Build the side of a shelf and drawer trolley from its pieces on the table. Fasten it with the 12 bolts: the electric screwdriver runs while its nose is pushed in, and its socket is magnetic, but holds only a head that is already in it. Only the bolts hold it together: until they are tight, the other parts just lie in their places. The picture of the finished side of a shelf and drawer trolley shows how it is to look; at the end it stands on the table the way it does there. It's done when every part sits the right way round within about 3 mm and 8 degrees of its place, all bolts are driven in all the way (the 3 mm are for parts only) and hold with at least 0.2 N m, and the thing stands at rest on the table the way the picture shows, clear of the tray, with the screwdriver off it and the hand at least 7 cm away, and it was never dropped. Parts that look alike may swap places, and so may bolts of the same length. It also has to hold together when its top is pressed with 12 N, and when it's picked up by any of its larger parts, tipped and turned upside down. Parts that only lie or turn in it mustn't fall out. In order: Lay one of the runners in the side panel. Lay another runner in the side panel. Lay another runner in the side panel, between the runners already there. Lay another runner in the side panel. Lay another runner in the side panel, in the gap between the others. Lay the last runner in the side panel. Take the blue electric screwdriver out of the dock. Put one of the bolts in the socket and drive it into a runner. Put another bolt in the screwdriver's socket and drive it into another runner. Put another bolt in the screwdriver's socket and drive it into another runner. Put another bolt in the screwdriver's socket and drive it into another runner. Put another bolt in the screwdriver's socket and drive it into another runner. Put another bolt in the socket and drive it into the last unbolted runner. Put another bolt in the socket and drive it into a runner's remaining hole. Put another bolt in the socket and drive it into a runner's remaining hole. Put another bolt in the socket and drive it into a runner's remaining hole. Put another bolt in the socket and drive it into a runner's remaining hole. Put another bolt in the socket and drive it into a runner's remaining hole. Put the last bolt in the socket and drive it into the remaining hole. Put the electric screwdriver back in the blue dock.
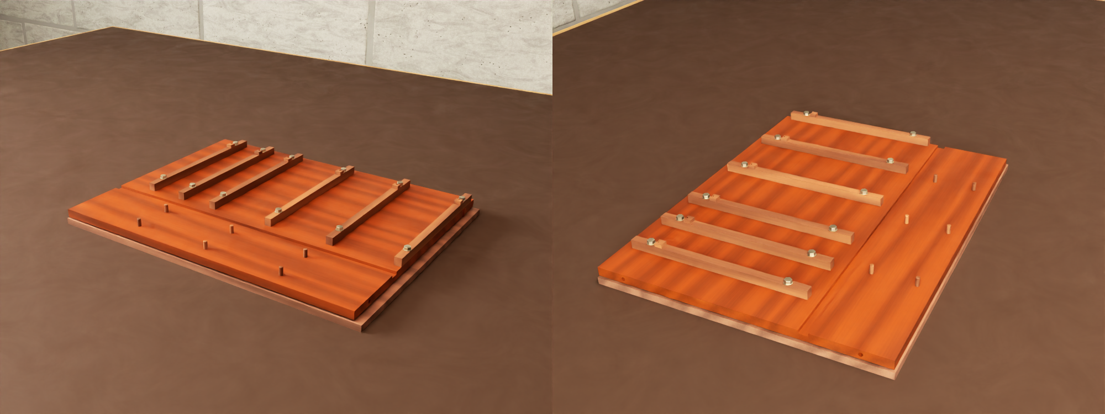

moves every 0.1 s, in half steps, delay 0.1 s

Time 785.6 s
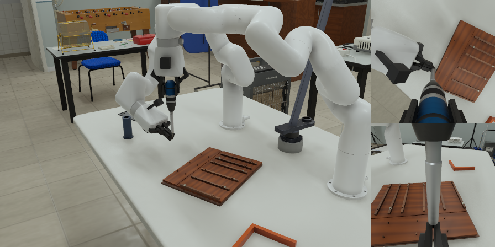C523 R482637556570538439434500425002e511546632 L485594554501600500597500478037e580550513

hold
Le502498509
hold
hold
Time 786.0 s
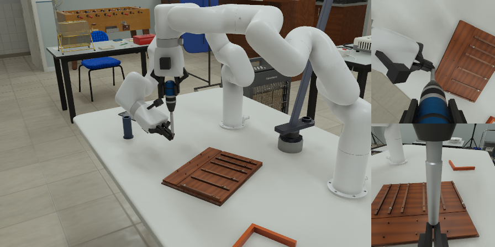C523 R482637556570538439434500425002e511546632 L485594553501600501598499478037e580550513

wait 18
L500496500
L500494500
L500492500499500498500
L501492502497500500500
hold
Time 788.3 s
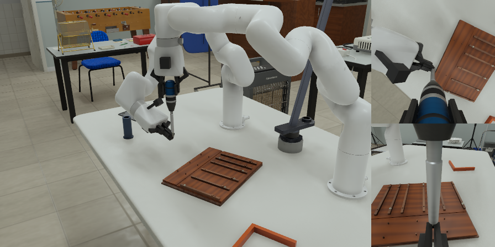C523 R482637556570538439434499425002e511546632 L485593553501600500598499478037e580551514

hold
hold
hold
L500496500
hold
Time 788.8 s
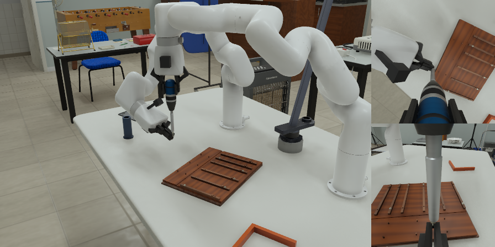C523 R482637556570538439434500425002e511546632 L485593554501600499598499478037e580551514

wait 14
L500500500
L500502500
L502504499
hold
